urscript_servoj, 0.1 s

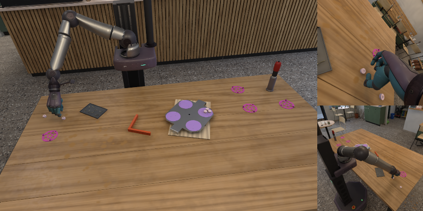R joints 90 64 41 89 -2 21 -78, 401 -432 42, 1 -8 -100, 100 7 1, 17, tips 17 25 106, 17 69 108, 7 44 74, -10 40 66, -22 39 59. Torso joints 680. Base. Camera 1453 87 877, -78 5 -62, 10 99 -4
servoj([1.5751, 1.1248, 0.7139, 1.5489, -0.0289, 0.3604, -1.3662])
rq_move(210)
set_thumb([0.017, 0.025, 0.106])
set_index([0.017, 0.069, 0.108])
set_middle([0.007, 0.044, 0.074])
set_ring([-0.010, 0.040, 0.066])
set_little([-0.022, 0.039, 0.059])
set_torso([0.680])
set_base([0.000, 0.000, 0.0000])

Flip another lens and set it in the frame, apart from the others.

servoj([1.5492, 1.0763, 0.6702, 1.6920, -0.0395, 0.0570, -1.3524])
set_thumb([0.017, 0.024, 0.106])
set_middle([0.007, 0.044, 0.075])
set_ring([-0.010, 0.040, 0.065])
set_little([-0.022, 0.039, 0.058])
